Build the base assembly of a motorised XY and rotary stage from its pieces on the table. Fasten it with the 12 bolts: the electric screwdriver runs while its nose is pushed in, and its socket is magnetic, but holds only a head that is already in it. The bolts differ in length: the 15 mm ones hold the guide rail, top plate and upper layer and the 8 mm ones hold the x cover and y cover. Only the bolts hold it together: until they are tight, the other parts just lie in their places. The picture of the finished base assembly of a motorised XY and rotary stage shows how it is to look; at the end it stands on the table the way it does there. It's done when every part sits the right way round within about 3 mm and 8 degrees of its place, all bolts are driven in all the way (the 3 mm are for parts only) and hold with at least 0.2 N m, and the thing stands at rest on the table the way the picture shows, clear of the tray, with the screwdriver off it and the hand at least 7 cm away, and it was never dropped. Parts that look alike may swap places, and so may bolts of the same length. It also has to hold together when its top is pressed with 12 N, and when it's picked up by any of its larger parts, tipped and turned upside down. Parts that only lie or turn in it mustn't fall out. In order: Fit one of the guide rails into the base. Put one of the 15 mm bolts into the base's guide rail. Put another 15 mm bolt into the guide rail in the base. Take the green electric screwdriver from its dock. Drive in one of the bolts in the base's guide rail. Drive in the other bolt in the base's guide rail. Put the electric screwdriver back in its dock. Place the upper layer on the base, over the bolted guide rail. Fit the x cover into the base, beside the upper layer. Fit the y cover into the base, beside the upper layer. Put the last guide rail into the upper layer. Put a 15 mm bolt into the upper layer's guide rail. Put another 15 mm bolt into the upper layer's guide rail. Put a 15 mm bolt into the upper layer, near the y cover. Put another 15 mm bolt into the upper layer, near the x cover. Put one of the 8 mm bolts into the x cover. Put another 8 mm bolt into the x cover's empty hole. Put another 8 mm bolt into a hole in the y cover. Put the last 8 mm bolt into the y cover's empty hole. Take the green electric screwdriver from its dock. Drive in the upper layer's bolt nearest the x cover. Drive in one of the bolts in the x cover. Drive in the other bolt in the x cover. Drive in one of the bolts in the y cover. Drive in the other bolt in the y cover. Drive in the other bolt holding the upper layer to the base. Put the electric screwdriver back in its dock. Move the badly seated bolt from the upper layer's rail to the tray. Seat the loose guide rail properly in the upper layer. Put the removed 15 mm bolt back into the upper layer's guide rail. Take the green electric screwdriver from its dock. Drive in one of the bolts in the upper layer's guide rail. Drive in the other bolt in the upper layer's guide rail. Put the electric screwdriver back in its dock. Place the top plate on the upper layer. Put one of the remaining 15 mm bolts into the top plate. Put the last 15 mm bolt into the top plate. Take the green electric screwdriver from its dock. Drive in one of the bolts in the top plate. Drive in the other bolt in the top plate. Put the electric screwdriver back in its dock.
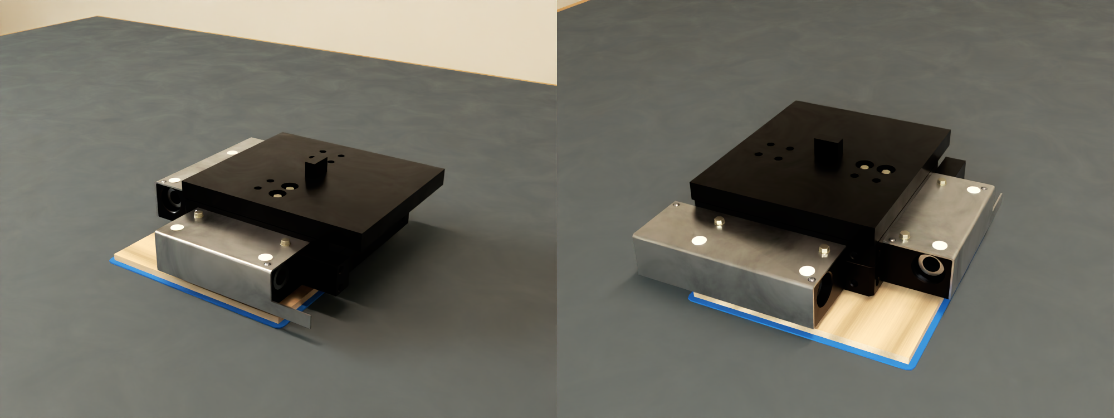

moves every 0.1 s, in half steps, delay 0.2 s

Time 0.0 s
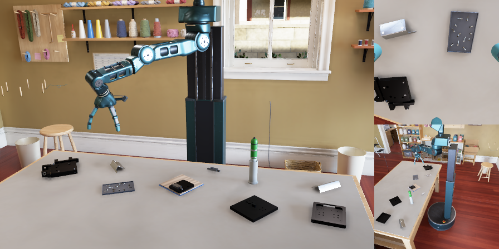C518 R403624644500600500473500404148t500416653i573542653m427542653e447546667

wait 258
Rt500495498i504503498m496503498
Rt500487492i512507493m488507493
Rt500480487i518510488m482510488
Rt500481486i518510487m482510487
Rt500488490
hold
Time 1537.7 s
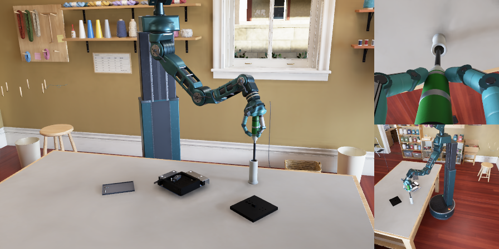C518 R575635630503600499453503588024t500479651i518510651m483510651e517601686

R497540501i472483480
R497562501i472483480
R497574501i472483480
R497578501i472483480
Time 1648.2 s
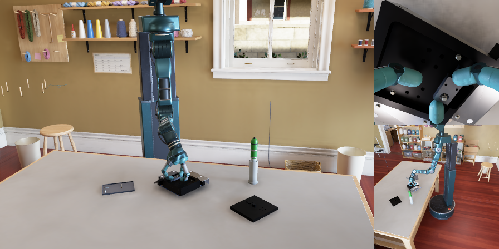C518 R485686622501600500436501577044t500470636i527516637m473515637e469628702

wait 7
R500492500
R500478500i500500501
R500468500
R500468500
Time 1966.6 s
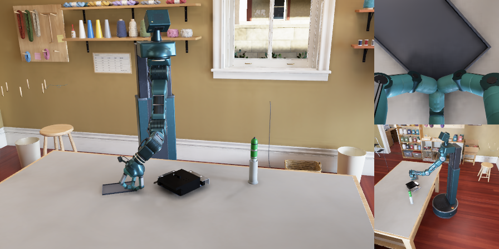C518 R430695618478597514587513547000t500492636i508505637m494504635e459643684

R505496498496500494500i495498496m503499498
R503496497493500489500i495498496m504499498
R503498499492500487500i495498497m504499498
R504498499491500484500i495498497m504499498
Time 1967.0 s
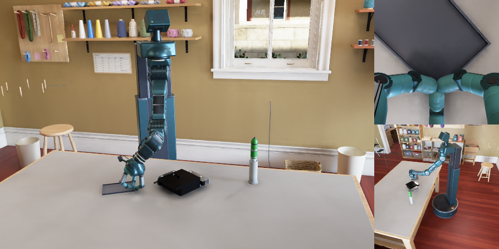C518 R431694617480597512588512547001t500491636i509505637m494504635e459643684

R505498498491500484500i495498496m504499497
R505498498491500484500i494498497m504499497
R505498498490500486500t500503498i495498496m504499496
R505500498492500487500i495498497m504499496
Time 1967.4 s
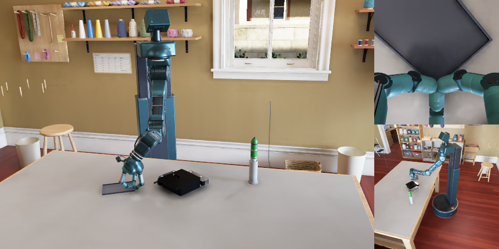C518 R432693616491599506589505546001t500491636i509505637m494504636e457645686

R504500495495500490500i495498497m505499495
R503500497496500494500i496499498m505498495
Rt500502499i496499499m505498496
Ri496499499m506498495
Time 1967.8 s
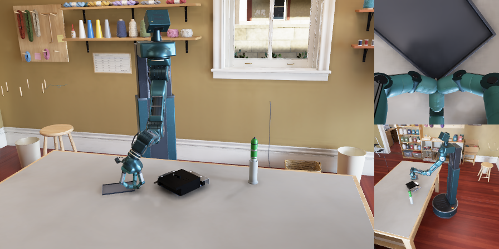C518 R433693616499600501589500546001t500492636i508505636m493504636e455647688

Ri496499499m506498495
R503500499i496499499m506498495
Ri496499499m506498495
Ri497500499m505498495
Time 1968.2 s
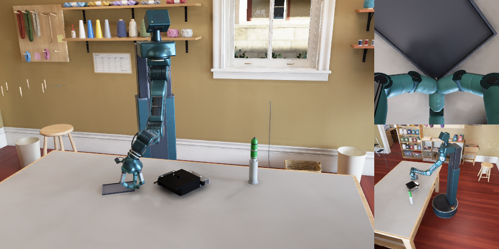C518 R433693616500600500589500546001t500492636i508505636m493504636e455647689

Rt500501500i497500500m504498496
Ri498500500m503499497
Ri498500500
Ri499500500
